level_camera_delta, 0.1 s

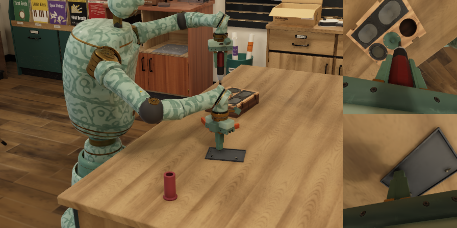R 162 833 1700, 0 100 0, 70 0 -71, 0. L 211 643 2187, 1 100 1, -100 1 -6, 31. Base. Camera 855, -1 38 93, 100 3 0

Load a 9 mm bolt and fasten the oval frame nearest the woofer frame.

R500495501500500500514 L500499500500500500487
